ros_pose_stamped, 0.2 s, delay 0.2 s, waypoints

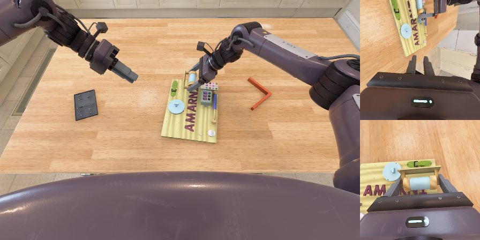R 611 -52 79, 4 63 -78, 99 -10 -2, 93. L 487 152 231, -19 -72 -66, -29 -60 74, 18. Base. Head 0 62. Camera 121 -5 631, 46 0 -89, 0 -100 0
right_pose: {position: {x: 0.6115, y: -0.0522, z: 0.0791}, orientation: {x: -0.701, y: -0.630, z: -0.240, w: 0.233}}
right_gripper: {position: 0.0930}
left_pose: {position: {x: 0.4874, y: 0.1518, z: 0.2306}, orientation: {x: 0.895, y: -0.175, z: -0.024, w: 0.409}}
left_gripper: {position: 0.0185}
base: {forward: 0.0000, left: 0.0000, turn_left: 0.000}
head: {pan: -0.002, tilt: 1.082}

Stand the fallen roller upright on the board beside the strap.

right_pose: {position: {x: 0.6114, y: -0.0506, z: 0.0793}, orientation: {x: -0.702, y: -0.629, z: -0.242, w: 0.230}}
right_gripper: {position: 0.0833}
left_pose: {position: {x: 0.4875, y: 0.1535, z: 0.2303}, orientation: {x: 0.895, y: -0.175, z: -0.023, w: 0.408}}
base: {forward: 0.0001, left: 0.0671, turn_left: 0.000}
head: {pan: 0.000, tilt: 1.080}
